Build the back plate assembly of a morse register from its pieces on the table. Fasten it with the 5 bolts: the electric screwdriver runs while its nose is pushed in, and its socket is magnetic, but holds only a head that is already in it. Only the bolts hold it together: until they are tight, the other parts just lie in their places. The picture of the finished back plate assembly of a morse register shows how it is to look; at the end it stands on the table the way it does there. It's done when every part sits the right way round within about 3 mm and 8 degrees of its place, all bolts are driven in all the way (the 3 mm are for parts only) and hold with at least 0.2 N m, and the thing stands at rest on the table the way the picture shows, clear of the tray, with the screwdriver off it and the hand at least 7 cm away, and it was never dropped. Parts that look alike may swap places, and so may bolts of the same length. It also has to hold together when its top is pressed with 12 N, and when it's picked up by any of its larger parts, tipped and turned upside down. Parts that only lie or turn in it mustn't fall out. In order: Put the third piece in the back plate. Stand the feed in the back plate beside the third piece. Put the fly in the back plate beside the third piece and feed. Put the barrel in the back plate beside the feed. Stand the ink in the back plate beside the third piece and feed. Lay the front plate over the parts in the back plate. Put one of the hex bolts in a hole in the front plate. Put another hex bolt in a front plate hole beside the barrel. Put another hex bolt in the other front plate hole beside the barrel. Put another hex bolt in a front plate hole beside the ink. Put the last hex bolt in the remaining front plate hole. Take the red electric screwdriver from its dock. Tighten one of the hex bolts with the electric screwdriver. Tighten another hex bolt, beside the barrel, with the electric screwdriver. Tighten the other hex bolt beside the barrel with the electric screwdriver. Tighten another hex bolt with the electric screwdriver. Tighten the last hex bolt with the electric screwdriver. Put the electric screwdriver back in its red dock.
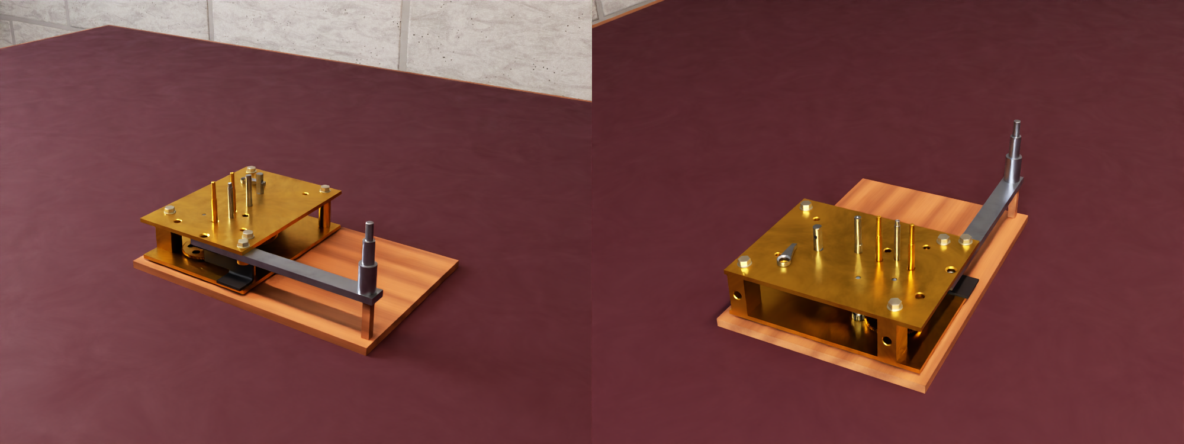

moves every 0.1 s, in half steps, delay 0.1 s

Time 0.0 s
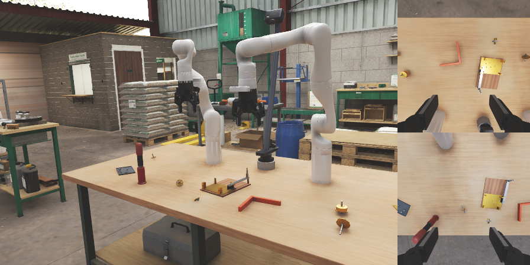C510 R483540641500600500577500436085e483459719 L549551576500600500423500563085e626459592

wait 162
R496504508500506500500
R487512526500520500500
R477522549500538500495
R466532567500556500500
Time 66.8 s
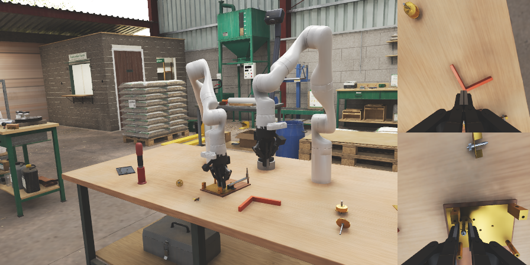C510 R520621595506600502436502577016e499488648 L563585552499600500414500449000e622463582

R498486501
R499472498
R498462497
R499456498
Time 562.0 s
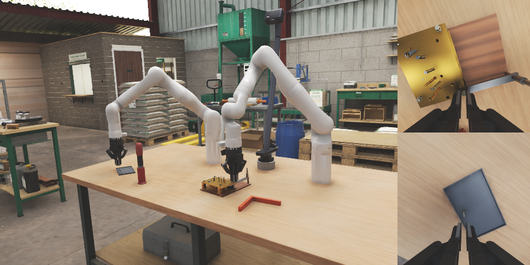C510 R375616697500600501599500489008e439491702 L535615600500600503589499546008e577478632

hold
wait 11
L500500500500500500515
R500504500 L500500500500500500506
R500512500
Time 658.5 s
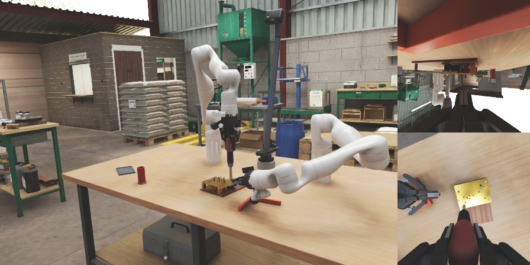C510 R532579602498600498449501586035e506469671 L533610575451529582414500449000e649569515

hold
R500510503
R500512503
hold
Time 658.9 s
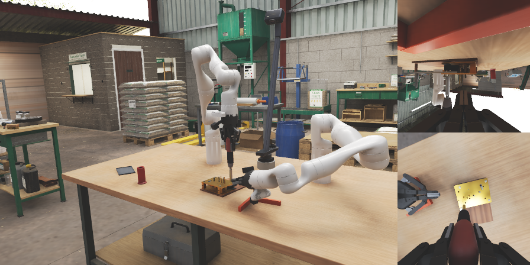C510 R532579602498600497449501586035e506468671 L533610575451529582414500449000e649569515

R500512500
R502514499
R502514499
R500516500
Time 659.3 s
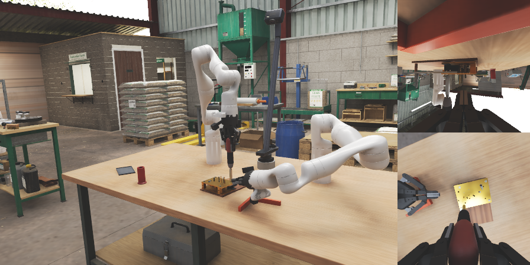C510 R532580602498600498449500586035e506469670 L533610575451529582414500449000e649569515

hold
hold
R501518502
hold
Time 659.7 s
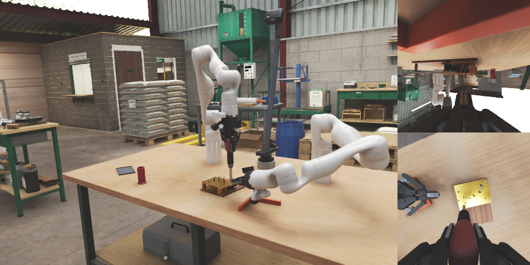C510 R532580602498600498449501586035e506469670 L533610575451529582414500449000e649569515

R500520503
hold
R500522503
hold
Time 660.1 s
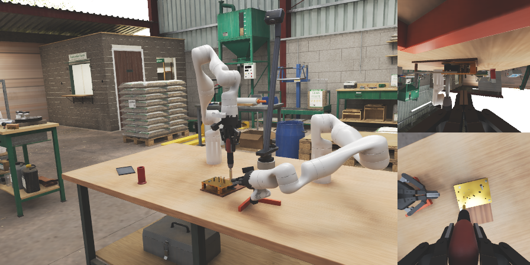C510 R532580602498600498449501586035e506469670 L533610575451529582414500449000e649569515

hold
hold
hold
hold
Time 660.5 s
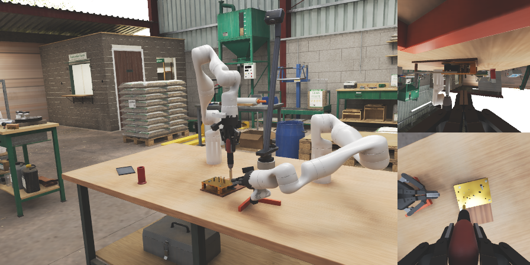C510 R532580602498600498449501586035e506469670 L533610575451529582414500449000e649569515

hold
hold
hold
hold
